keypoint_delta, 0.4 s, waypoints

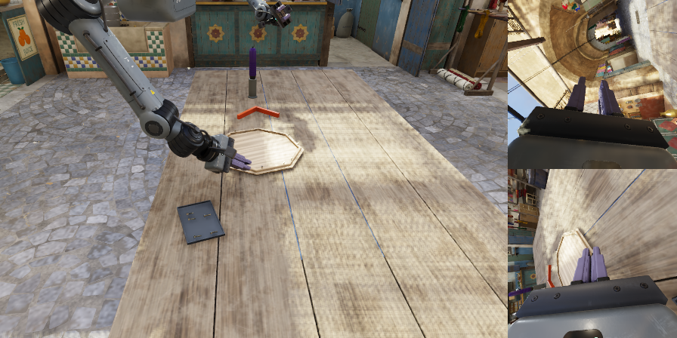R -22 505 814, 68 60 42, -15 68 -72, 6. L 118 184 1422, 4 -21 -98, 60 79 -14, 27. Base. Camera 595, 0 54 84, 100 -1 0

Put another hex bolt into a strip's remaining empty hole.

R554490589479510515469506535 L500500500
